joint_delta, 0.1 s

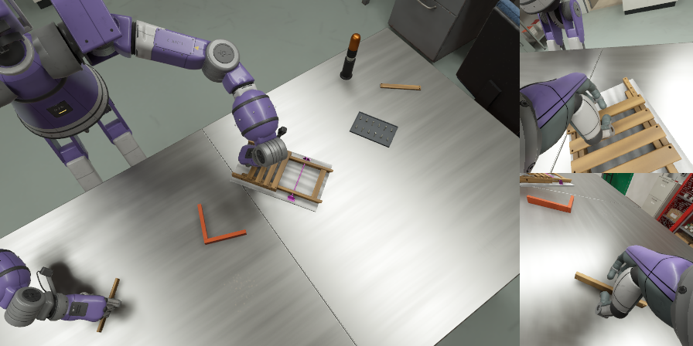R joints 51 33 -31 77 71 -63 -31, 514 -164 19, -17 16 -97, 70 72 -1, 16, tips 17 25 106, 17 68 108, 6 43 74, -10 40 66. L joints 76 57 -74 66 -92 95 47, 384 443 30, 0 30 -96, 81 56 17, 5, tips 17 -33 106, 18 -61 107, 7 -45 63, -10 -43 56. Torso joints 454. Base. Camera 896 149 1100, -39 23 -89, 55 83 -3

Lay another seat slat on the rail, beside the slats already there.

R500500500501500500501501t500500501i500500500m500501499r500500500 L499498500497500499499495t501495497i500504498m500500500r500500500 B500500500
